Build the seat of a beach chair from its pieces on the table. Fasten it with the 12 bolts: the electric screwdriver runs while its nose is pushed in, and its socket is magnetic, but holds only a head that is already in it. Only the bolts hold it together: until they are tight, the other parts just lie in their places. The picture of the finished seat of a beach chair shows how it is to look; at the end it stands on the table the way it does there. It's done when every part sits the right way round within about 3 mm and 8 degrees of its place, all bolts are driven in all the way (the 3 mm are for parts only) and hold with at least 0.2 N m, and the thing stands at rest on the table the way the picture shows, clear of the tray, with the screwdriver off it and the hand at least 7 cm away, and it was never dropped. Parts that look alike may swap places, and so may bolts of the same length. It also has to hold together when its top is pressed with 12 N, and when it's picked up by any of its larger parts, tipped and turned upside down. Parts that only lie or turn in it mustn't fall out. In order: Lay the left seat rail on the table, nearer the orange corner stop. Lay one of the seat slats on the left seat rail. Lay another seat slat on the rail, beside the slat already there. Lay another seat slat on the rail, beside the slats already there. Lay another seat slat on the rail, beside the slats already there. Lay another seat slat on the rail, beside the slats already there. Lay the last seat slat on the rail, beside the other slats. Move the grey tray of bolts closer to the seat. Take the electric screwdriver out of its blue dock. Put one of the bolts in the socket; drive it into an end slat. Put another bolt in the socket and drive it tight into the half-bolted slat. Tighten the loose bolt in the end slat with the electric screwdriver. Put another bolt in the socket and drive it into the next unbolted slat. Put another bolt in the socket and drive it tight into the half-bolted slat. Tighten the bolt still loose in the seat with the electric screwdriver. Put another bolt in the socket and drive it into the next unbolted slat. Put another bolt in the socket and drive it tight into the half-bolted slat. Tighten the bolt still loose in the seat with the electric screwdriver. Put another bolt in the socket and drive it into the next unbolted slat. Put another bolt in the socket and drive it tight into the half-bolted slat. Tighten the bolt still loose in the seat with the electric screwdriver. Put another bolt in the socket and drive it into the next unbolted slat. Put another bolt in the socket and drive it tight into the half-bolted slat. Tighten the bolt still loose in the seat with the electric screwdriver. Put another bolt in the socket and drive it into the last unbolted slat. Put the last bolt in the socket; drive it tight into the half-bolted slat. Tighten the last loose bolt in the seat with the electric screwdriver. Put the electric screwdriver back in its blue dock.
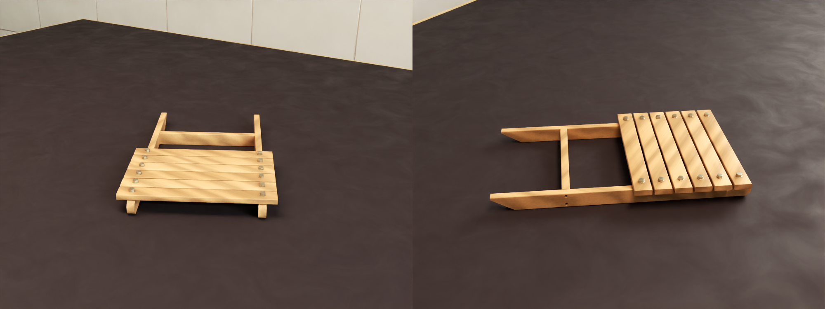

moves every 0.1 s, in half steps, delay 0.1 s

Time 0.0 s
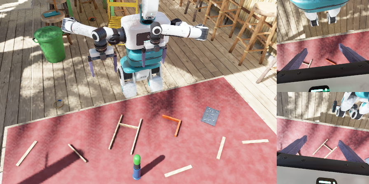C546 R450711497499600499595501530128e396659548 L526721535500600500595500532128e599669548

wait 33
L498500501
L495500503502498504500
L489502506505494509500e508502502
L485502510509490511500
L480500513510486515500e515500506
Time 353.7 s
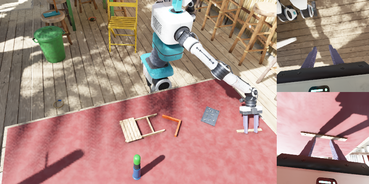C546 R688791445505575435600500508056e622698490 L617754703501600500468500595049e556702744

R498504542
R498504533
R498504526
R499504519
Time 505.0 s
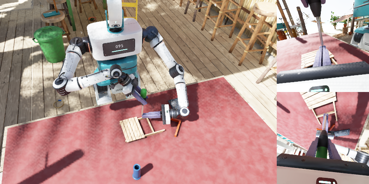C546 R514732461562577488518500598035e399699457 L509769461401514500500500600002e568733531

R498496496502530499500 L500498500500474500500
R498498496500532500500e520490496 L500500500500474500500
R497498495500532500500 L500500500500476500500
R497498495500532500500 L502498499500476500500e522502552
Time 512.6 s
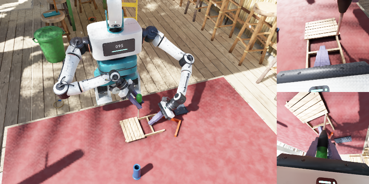C546 R508753470561577481530500595035e395710461 L521787458432569476468501595000e585721545

R499502498
hold
hold
R502502499
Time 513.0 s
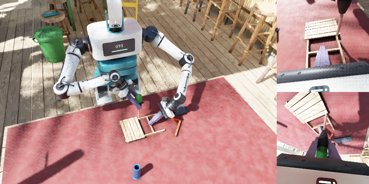C546 R508754470561577481530500595035e395711461 L521787458432569476468501595000e585721545

hold
hold
hold
hold
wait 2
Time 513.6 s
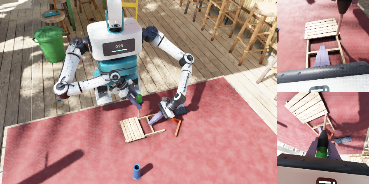C546 R508754470561577480530500595035e395711461 L521787458432569476468501595000e585721545

hold
hold
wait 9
R502500499
R502496499
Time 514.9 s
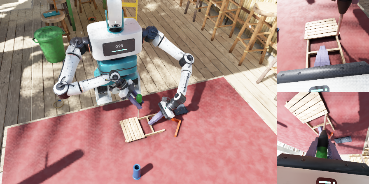C546 R508754470561577480530500595035e395711461 L521787458432569476468501595000e585721545

R502490499
R499484498
R495484496
R489490492e487486498
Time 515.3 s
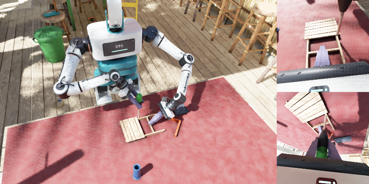C546 R508752470561577481530500595035e395710460 L521787458432569476468501595000e585721545

R484496493
R484500495
R488502495
R494504497
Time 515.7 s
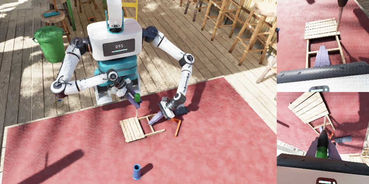C546 R505751469561577481531500595035e391708460 L521787458432569476468501595000e585721545

R499504498
R500504500
R502504499
R499504498
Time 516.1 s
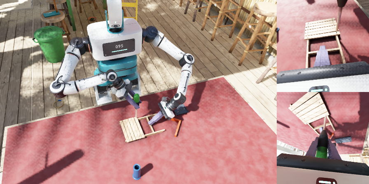C546 R504752469561577481530500595035e390709461 L521787458432569476468501595000e585721545

hold
hold
R502500499
hold
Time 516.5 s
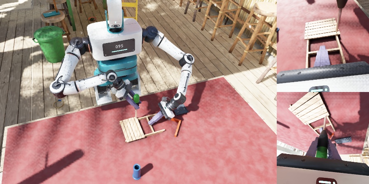C546 R504752469561577481530500595035e390709461 L521787458432569476468501595000e585721545

hold
hold
hold
hold
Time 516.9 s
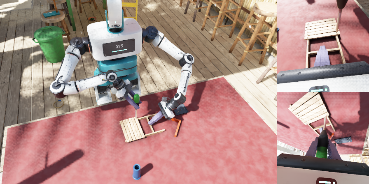C546 R504753469561577481530500595035e390709461 L521787458432569476468501595000e585721545

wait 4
R499502498
hold
R499504498
R501504497
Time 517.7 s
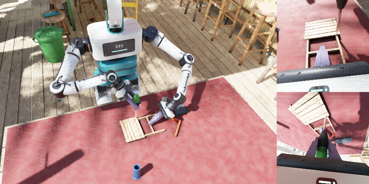C546 R504753469561577481530500595035e390709461 L521787458432569476468501595000e585721545

R501504497
hold
R500502500
R500502500
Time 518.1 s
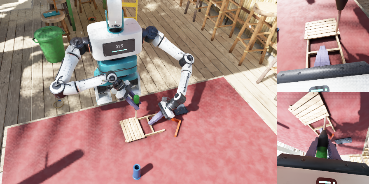C546 R504754468561577481530500595035e390710461 L521787458432569476468501595000e585721545

hold
hold
hold
hold
hold
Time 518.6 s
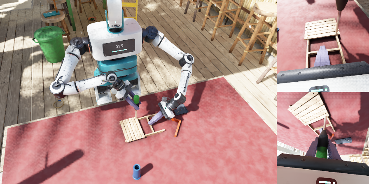C546 R504754469561577481530500595035e390710461 L521787458432569476468501595000e585721545

hold
hold
hold
hold
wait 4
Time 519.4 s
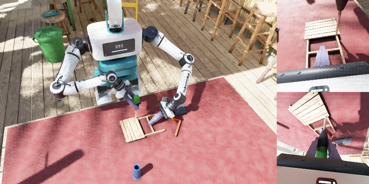C546 R504754469561577481530500595035e390710461 L521787458432569476468501595000e585721545

R502502499
R502504499
R502506499
R502508499
hold
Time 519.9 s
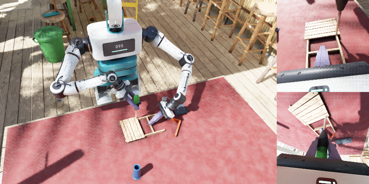C546 R504754469561577480530500595035e390710461 L521787458432569476468501595000e585721545

R501508497
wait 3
R499508498
hold
R502510499
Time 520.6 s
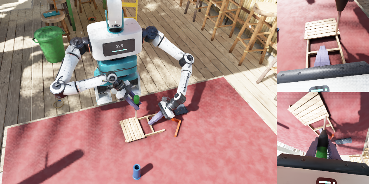C546 R504754469561577481530500595035e390710461 L521787458432569476468501595000e585721545

R502510499501500502500
hold
R499510498
hold
